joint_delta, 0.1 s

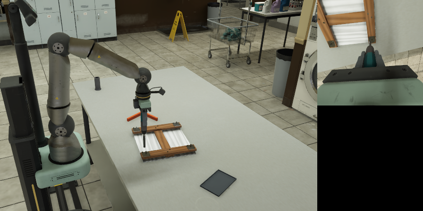R joints 11 1 -7 119 -3 60 -8, 399 -120 203, 0 -4 -100, -14 -99 4, 27. Torso joints 405. Base. Camera -22 -1293 919, 35 82 -45, 92 -39 0

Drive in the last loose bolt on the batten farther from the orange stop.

R511501491504526495468490
